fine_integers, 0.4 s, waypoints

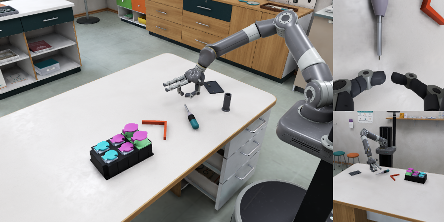R 716 104 66, 26 39 -88, 51 72 47, 9, tips 0 -17 158, 30 125 157, 0 15 160, -30 123 158. Base. Camera -129 1197 915, 55 -61 -57, -74 -67 1
71615,10440,6582,8892,27848,6945,891,0,-1728,15810,3034,12487,15683,0,1492,15987,-3034,12344,15818,0,0,0

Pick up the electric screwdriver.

71571,10476,6571,8901,27861,6952,2312,0,-2978,16810,3034,11837,16183,0,2742,16937,-3034,11894,16118,-2,1,0
